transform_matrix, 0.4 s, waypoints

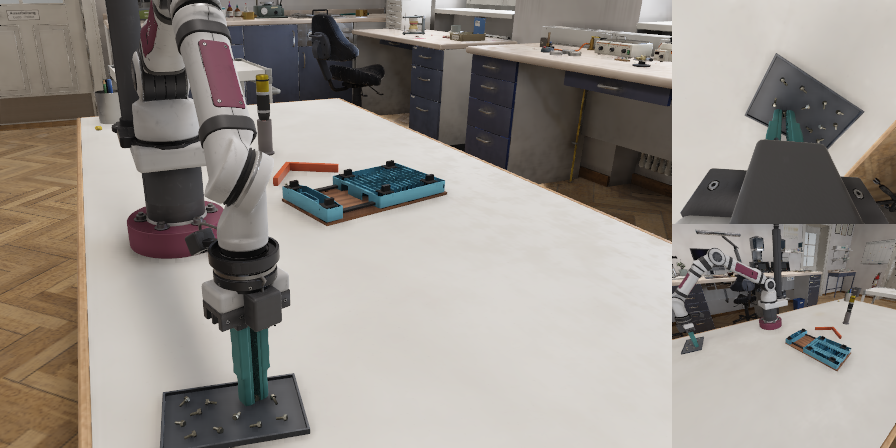R 9 -485 775, 0 0 -100, -96 -29 0, 6. Camera -106 -1009 1186, 35 86 -38, 93 -38 0
matrix: 0.290 -0.957 -0.001 0.009 -0.957 -0.290 0.001 -0.485 -0.001 0.000 -1.000 0.775; gripper: 0.006

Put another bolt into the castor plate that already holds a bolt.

matrix: 0.369 -0.930 -0.001 0.008 -0.930 -0.369 0.001 -0.485 -0.001 0.000 -1.000 0.783; gripper: 0.005
